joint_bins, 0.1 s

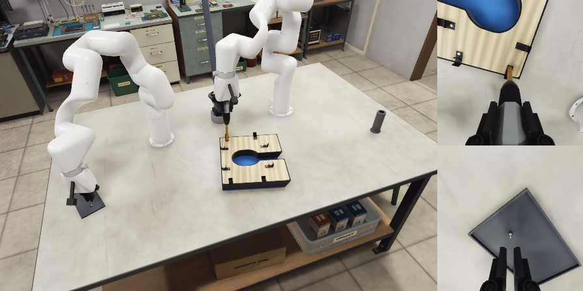R joints -59 16 11 128 -7 39 -23, 365 -668 53, -5 3 -100, -33 -94 -1, 8. L joints 48 -12 14 129 5 61 60, 237 -41 228, -2 -2 -100, 0 -100 2, 29. Camera 1276 -384 923, -74 21 -64, 32 95 -6

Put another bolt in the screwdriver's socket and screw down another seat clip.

129 130 128 127 127 129 129 26 128 128 128 128 128 128 128 3
